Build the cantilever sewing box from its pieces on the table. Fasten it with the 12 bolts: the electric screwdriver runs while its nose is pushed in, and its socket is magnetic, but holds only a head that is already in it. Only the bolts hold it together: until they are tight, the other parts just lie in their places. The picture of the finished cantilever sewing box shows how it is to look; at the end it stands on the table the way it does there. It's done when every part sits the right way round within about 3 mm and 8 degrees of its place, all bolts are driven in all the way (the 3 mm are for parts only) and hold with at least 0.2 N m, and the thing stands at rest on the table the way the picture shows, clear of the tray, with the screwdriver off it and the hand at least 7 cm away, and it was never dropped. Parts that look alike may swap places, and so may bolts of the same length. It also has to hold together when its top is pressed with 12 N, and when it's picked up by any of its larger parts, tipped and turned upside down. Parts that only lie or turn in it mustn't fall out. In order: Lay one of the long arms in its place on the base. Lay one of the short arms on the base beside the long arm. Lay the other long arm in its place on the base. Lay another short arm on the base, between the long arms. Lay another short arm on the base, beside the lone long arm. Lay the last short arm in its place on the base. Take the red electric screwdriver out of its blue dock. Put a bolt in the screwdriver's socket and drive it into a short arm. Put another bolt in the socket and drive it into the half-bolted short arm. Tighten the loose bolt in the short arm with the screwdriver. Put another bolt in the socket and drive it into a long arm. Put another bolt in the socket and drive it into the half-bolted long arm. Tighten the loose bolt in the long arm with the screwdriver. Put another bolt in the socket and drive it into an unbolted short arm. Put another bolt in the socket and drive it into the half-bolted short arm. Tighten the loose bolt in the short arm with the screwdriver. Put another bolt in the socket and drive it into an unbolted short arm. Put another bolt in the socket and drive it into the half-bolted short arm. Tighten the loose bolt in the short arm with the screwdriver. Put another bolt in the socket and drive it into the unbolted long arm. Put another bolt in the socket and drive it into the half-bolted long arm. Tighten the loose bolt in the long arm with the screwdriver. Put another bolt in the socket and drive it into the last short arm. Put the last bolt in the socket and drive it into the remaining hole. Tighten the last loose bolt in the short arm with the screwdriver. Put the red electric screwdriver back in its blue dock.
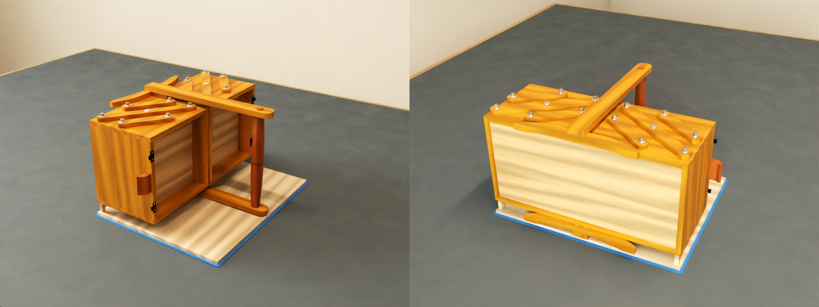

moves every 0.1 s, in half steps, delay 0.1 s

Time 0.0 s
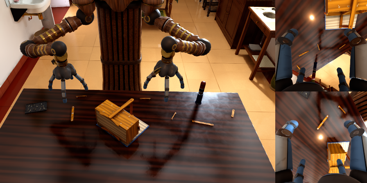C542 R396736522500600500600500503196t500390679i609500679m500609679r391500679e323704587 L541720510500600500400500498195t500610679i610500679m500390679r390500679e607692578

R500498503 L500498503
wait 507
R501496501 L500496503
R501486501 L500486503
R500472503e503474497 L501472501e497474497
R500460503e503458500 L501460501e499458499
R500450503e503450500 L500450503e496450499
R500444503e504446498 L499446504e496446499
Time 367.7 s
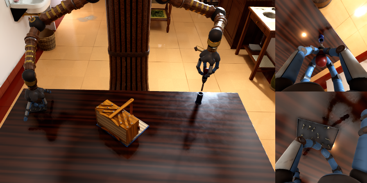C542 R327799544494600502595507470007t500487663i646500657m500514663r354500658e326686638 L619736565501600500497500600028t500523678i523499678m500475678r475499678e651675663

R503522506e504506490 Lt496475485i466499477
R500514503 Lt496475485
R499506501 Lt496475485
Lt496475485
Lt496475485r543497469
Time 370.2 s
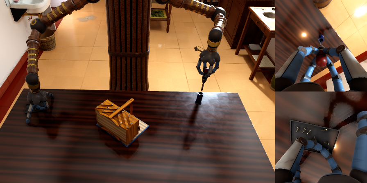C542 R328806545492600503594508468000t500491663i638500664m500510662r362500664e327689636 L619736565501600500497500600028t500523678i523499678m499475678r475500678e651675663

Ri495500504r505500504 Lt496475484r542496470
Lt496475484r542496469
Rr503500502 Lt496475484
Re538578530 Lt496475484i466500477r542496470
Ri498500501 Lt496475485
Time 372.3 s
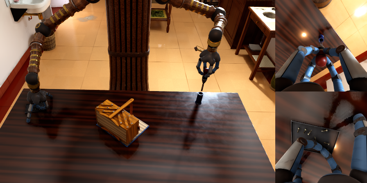C542 R327805545492600503594509468000t500491663i632500668m500510662r368500668e331698641 L619736565501600500497500600028t500523678i523500678m501475678r475499678e651675663

R476500514497500492500 Lt496475485
R479500514497500492500 Lt496475485i466498477
R485504510498500493500 Lt496475485r543497469
R490506507498500496500 Lt496475485m497543469
R496504504t500501500m500499500 Lt496475485
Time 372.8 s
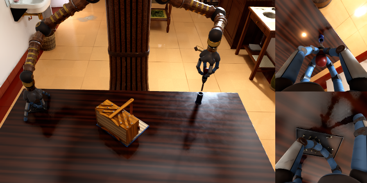C542 R322805548499600500595501468000t500491663i632500668m500510662r368500668e331698645 L619736565501600500497500600028t500523678i523500678m501475678r475499678e651675663

Rt500499500m500501500 Lt496475485
Lt496475484
Rt500498500m500503500 Lt496475485
Rt500497500m500503500 Lt496475485r542497470
Rt500494500i501499500m500505500r500499500 Lt496475485
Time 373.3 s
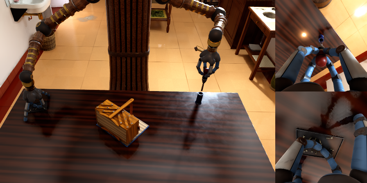C542 R322805548500600500595500468002t500490663i632501668m500511662r368501668e331698646 L619736565501600500497500600028t500523678i523499678m500475678r475499678e651675663

Ri506499495r494499496 Lt496475485
Ri508499495m500503501r493499495 Lt496475485m499543469
Ri509499493r491499493 Lt496475485
Ri509500493r491500492 Lt496475485
Rr493500494 Lt496475485
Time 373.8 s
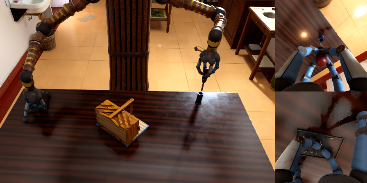C542 R322806548500600500595500468012t500484662i640500663m500516662r361500663e331699646 L619736565501600500497500600028t500523678i523499678m500475678r475500678e651675663

Rr496500497 Lt496475485
R497498497t500499501 Lt496475485
R495496490m500501501 Lt496475485
R495498487 Lt496475485
R495500490 Lt496475485i466500477
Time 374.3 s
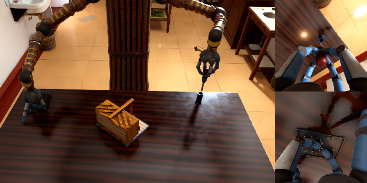C542 R321806547500600500595500468013t500483663i646500658m500516663r354500657e331698645 L619736565501600500497500600028t500523678i523499678m500475678r475500678e651675663

R498500493 Lt496475485
Lt496475484m499543468
Lt496475484r542496469
Rt500501500 Lt496475484
Lt496475484
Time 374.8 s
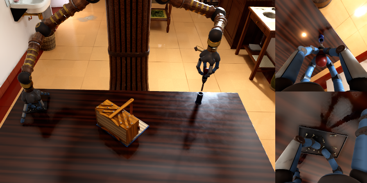C542 R320806545500600500595500468013t500483663i646500658m500516663r354500658e331698643 L619736565501600500497500600028t500523678i523499678m500475678r475500678e651675663

Lt496475485
Lt496475485m499543469
Lt496475485
Rt500499500 Lt496475485r543496469
Lt496475485
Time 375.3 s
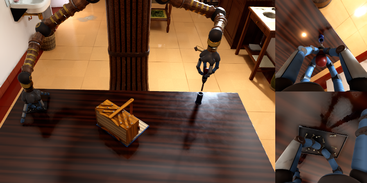C542 R320806545500600500595500468012t500484663i646500658m500516663r354500658e331698643 L619736565501600500497500600028t500523678i523500678m501475678r475499678e651675663

Rm500501500 Lt496475485r543497469
Lt496475485
Lt496475485
Lt496475484i466498477m498543468
Lt496475484
Lt496475485
Lt496475485m498543469
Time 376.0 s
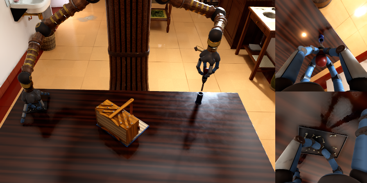C542 R320806545500600500595500468013t500484663i646500658m500516663r354500658e331698643 L619736565501600500497500600028t500523678i523500678m501475678r475499678e651675663

Lt496475484
Lt496475484
Lt496475485r542497470
Rm500500501 Lt496475485
Lt496475484r542497469
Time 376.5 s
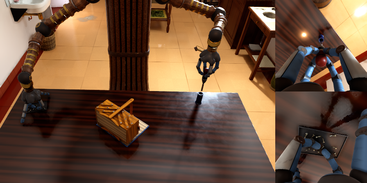C542 R320806545500600500595500468013t500484663i646500658m500517663r354500658e331698643 L619736565501600500497500600028t500523678i523499678m500475678r475499678e651675663

Lt496475484
Lt496475485
Lt496475485
Lt496475485r542496470
R499502501 Lt496475485
R500502500 Lt496475484
R500502500 Lt496475484
Lt496475484
Rm500501500 Lt496475484
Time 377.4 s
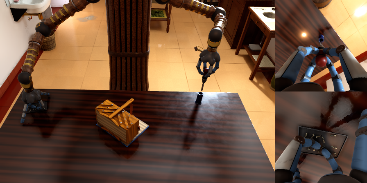C542 R321806545500600500595500468012t500484663i646500658m501516663r354500658e331698642 L619736565501600500497500600028t500523678i523499678m500475678r475500678e651675663

Rt500503500m500498500 Lt496475484i466500476
Rt500505500m499495500 Lt496475484
Lt496475484
R500502503t500504501m500496501 Lt496475485
Rt500504501m500496501 Lt496475485
Rt500504501m500496501 Lt496475485
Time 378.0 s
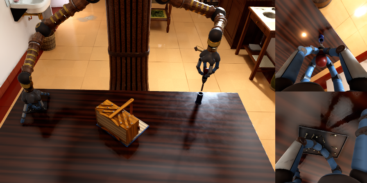C542 R320806545500600500595500468000t500490662i646500658m500510662r354500658e331698642 L619736565501600500497500600028t500523678i523499678m500475678r475500678e651675663

Rt500500499m500499499 Lt496475484
Rt500502499i497500503m500497498r503500503 Lt496475485m499543469
Ri495500504m500497498r505500504 Lt496475485
Ri494500505r506500505e533550509 Lt496475485
Ri495500504r505500504 Lt496475485
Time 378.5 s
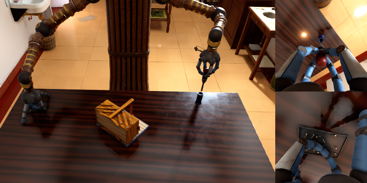C542 R320806545500600500595500468000t500493662i642500661m500508662r358500661e331698642 L619736565501600500497500600028t500523678i523499678m500475678r475500678e651675663

Rt500501499i494500505r506500505 Lt496475485i466499477
Ri494500504 Lt496475485
Ri497500502 Lt496475485
Ri498500501r500500499 Lt496475485
Ri496500503r499500499 Lt496475485
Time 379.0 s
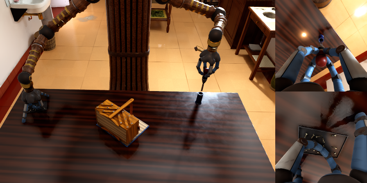C542 R321806545500600500595500468000t500492662i636500666m500508662r364500666e335705644 L619736565501600500497500600028t500523678i523499678m500475678r475500678e651675663

Rr501500501 Lt496475485
Rr505500503 Lt496475485
Ri497500502r503500502 Lt496475485
Ri498500501r501500500 Lt496475485i466500477
Rr504500502 Lt496475485
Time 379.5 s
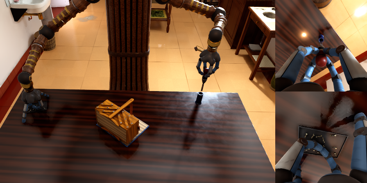C542 R321806545500600500595500468000t500492662i635500667m500508662r364500666e335705644 L619736565501600500497500600028t500523678i523499678m500475678r475500678e651675663

Ri497500502r504500503 Lt496475485
Lt496475484
Lt496475484
Lt496475484
Lt496475484
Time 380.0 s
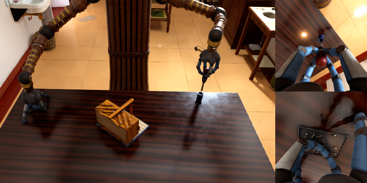C542 R321806545500600500595500468000t500492662i635500667m500508662r365500667e335705644 L619736565501600500497500600028t500523678i523500678m500475678r475499678e651675663

Rr502500501 Lt496475485
Lt496475485
Rr503500502 Lt496475485
Lt496475484
Lt496475484i466499477
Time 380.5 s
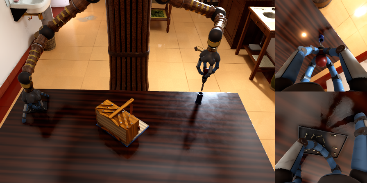C542 R321806545500600500595500468000t500492662i635500667m500508662r365500667e335705644 L619736565501600500497500600028t500523678i523500678m500475678r475499678e651675663

Lt496475485
Lt496475485
Lt496475484
Lt496475484
Lt496475484
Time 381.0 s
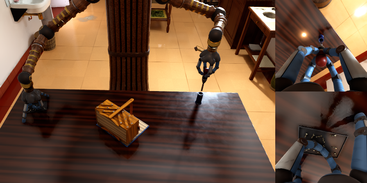C542 R321806545500600500595500468000t500492662i635500667m500508662r366500667e335705644 L619736565501600500497500600028t500523678i523499678m500475678r475499678e651675663

Lt496475485
Lt496475484
Lt496475484
Lt496475484
Lt496475485
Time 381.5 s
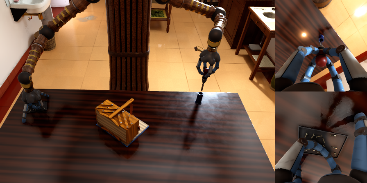C542 R321806545500600500595500468000t500492662i635500667m500508662r366500667e335705644 L619736565501600500497500600028t500523678i523499678m500475678r475499678e651675663

Lt496475485
Lt496475484
Lt496475484
Lt496475484
Lt496475485
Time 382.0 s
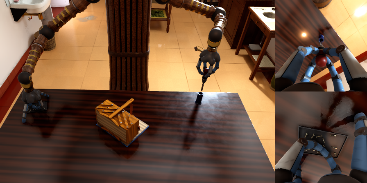C542 R321806545500600500595500468000t500492662i635500667m500508662r366500667e335705644 L619736565501600500497500600028t500523678i523499678m500475678r475499678e651675663

R500498500t500504497i498500501m500494496r502500501 L493496502t496475485
R501488501t500510492i497500502m500485488r503500502 L479492497499502501500t496475484e501498487
R506474500499502499500t500516486i494500504m500476478r506500504 L459490492499504504500t496475484
R515462492500506494500t500517485i492500505m500475476r508500505 L440486488497506506500t496475484
R531456485500512489500t500515487i492500505m500478480r508500505 L427486484499506507500t496475485
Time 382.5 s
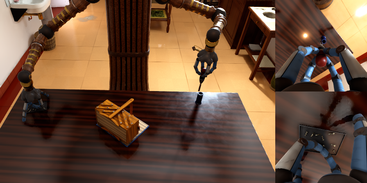C542 R322802545501600499594499466000t500493662i630500669m500507662r370500670e335704645 L612735563498600499499501600028t500523678i523499678m500475678r475499678e651675661

R551456471501520482500t500512489i494500503m500481483r506500503 L416486482498508509500t496475485e494510448
R567460463500524476500t500510491m501484486r503500501 L407486480496510510500t496475485
R573460459503528470500t500508493i501500499m501488490r499500499 L404484477496512510500t496475484
R573460459506532467500t500505496i505500497m501491494r495500497 L401482477496512513500t496475485e486514435
R575460457507534466500t500503498i508500496m501495497r492500496 L404482477496512513500t496475485
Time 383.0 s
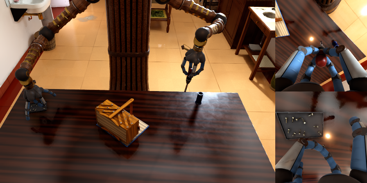C542 R339790535521598499582481446000t500493662i624500673m500507663r376500673e336705640 L588731557490600497508503600028t500523678i523499678m500475678r475499678e649679648

R575460460509536464500t500502498i509500495m500496497r491500495e515508460 L404482477495512514500t496475485
R575462460511536461500i508500495r492500495 L403482478493514513500t496475485
R573462459513536460500i506500496r494500496 L403482478493514513500t496475485
R575462460515534460500i504500497r496500497 L403484478492514514500t496475485e474518440
R576460459520532461500r497500498 L403486478492514514500t496475485
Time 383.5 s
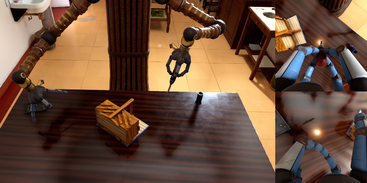C542 R360779524553585496549466420000t500493663i636500666m500507663r364500666e342708629 L560727549478597495520510597028t500523678i523499678m500475678r475499678e644684630

R578460457521528462500t500503498i502500499e525502449 L406484478492514514500t496475485
R575460457520526464500r499500499 L404482477491514516500t496475485
R571462462519522468500 L406484478491514516500t496475485e465518446
R567466466517518472500i502500498 L404484480491514516500t496475485
R558470469513514477500i503500497 L404482480489514515500t496475484
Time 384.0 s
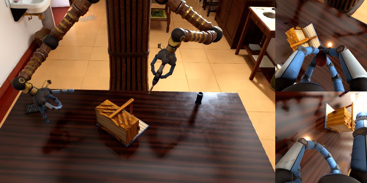C542 R381768512576565496517474405000t500493663i639500664m500507663r362500664e348710618 L533723542465593492531520593028t500523678i523499678m500475678r475499678e635688614

R550478475511510483500i502500498 L406484478489514515500t496475484e457518449
R545490484507508487500i499500501 L406486478488512516500t496475484m499543468
R539502490505506491500 L406488478488512516500t496475485e453518454
R530506497 L404494480488512516500t496475485m499543469
R520506499500500497500 L404500477486512515500t496475485
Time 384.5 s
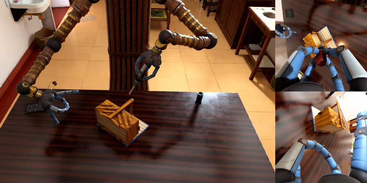C542 R394765506583555495506481402000t500493663i639500663m500507663r362500664e354712612 L505720535452587489539533586028t500523678i523499678m500475678r475500678e623693599

Ri501500499 L406508478488512513500t496475484e448524462
R503500503 L407512477488512513500t496475484m499543468
Ri501500499 L406514478486510515500t496475484
Ri499500501 L406514478486510515500t496475484e444524470
Re497494494 L407514477486510512500t496475485m499543469
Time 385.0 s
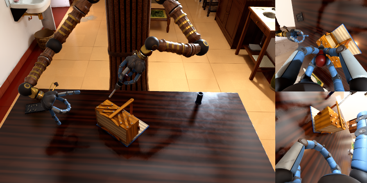C542 R396767506584554495506481402000t500493663i640500663m500507663r362500664e355713612 L478723528441579486544546577028t500523678i523499678m500475678r475500678e607699588

Ri499500501 L406514475486508512500t496475484r543496469
Ri501500499 L406514475486508512500t496475484
Ri502500498 L410514477488506510500t496475485r542496470e437514474
L414514478490506510500t496475484
Ri499500501 L423512480490506510500t496475484
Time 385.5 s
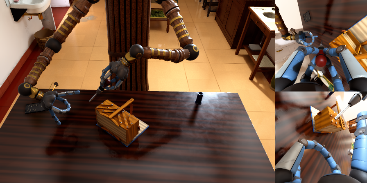C542 R396766506584554495506481402000t500493663i640500663m500507663r362500664e355713612 L451727521433572484546557568028t500523678i523499678m500475678r475500678e590703579

L434510483490504507500t496475484m499543468r542496469e451504482
L446506485492502506500t496475484i466500476
Ri501500499 L456504489493500505500t496475484
L467504494496500504500t496475485r542496470
L477500498t496475485
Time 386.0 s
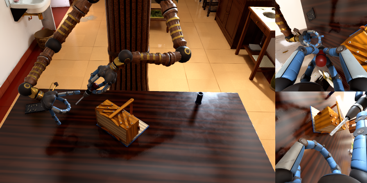C542 R396767506584554495506481402000t500493663i639500663m500507663r362500664e355713612 L433730517429568483545563563028t500523678i523499678m500475678r475500678e577704574

Ri499500500 L489498498t496475485
Ri498500501 L496496502t496475485
L501496501t496475484
L504496501499500501500t496475484
Lt496475485
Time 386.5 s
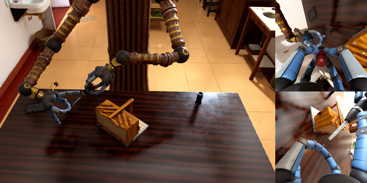C542 R396767506584554495506481402000t500493663i638500664m500507663r362500664e355713612 L430731516428567482545564562028t500523678i523499678m500475678r475500678e573704573

L503496503t496475485
Lt496475485
Lt496475485
Lt496475485
Lt496475485
Lt496475485
Lt496475485
Lt496475485
Lt496475485
Lt496475485
Lt496475485
Lt496475485
Lt496475485
Lt496475485
Lt496475485r542495470
Lt496475485
Lt496475485
Lt496475485
Lt496475485
Lt496475485
Lt496475485
Lt496475485
Lt496475485
Lt496475485
Lt496475485
Lt496475485
Lt496475485
Lt496475485
Lt496475485
Lt496475485
Lt496475485
Lt496475485
Lt496475485
Lt496475485
Lt496475485
Lt496475485
Lt496475485
Lt496475485
Lt496475485
Lt496475485
Lt496475485
Lt496475485i465501476
Lt496475485
Lt496475485m499544468
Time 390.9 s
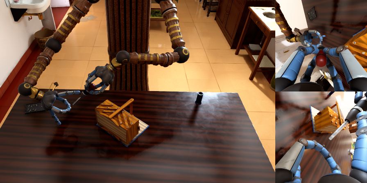C542 R396767506584554495506481402000t500493663i638500664m500507663r362500664e355713612 L430731516428567482545564562028t500523678i523500678m501475678r475499678e574704573

L501496501t496475485
L497502500t496475485
L493508496t496475485i465500476m498543468r543496469e490496493
L490512496t496475485
L490510496t496475485r542496470
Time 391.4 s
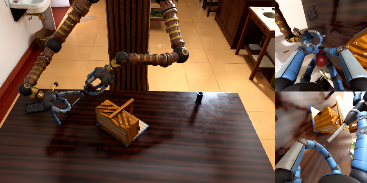C542 R396767506584554495506481402000t500493663i638500664m500507663r362500664e355713612 L429733515428567482545564562028t500523678i523500678m501476678r475499678e573704572

L492508500t496475485r541496471
L494504500t496475485
R502496504 L499502501t496475485i465499476r542496470
Lt496475485
R501496501 Lt496475485
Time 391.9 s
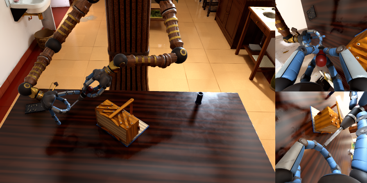C542 R396766506584554495506481402000t500493663i638500664m500507663r362500664e355713612 L427735514428567482545564562028t500523678i523500678m501475678r475499678e570705572

Lt496475485
Lt496475485r541496471
Lt496475485
Lt496475485
Lt496475485
Lt496475485
Lt496475485r541495471
Lt496475485
Lt496475485
Lt496475485
Lt496475485i465500476
Lt496475485
Lt496475485
Lt496475485
Lt496475485
Lt496475485
Lt496475485
Lt496475485
Lt496475485
Lt496475485
Lt496475485
Lt496475485
Lt496475485
Lt496475485
Lt496475485
Lt496475485
L500498503t496475485
L497500503t496475485
L497500503t496475485
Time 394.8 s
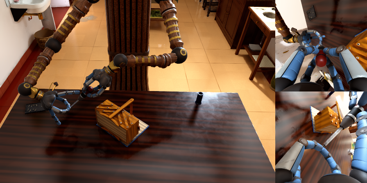C542 R396766506584554495506481402000t500493663i638500664m500507663r362500664e355713612 L426735514428567482545564562028t500523678i523499678m500475678r475500678e570705572

L499498501499500501500t496475485m498543469
L500498503490508499500t496475485
L503498503480518495500t496475485
L503498503476524494500t496475484i465501475
L501498501474526495500t496475485
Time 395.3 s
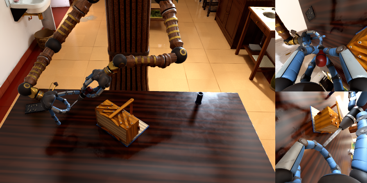C542 R395766506584554495506481402000t500493663i638500664m499507663r362500664e355713612 L426736514428567482550568554028t500523678i523499678m500475678r475500678e570704571

L503496500474526495500t496475485e504474481
L503498500474524493500t496475484m499543468
L501496501474524495500t496475484
Rm502495497 L503496503474526495500t496475484
L504498501476526494500t496475484r542495470
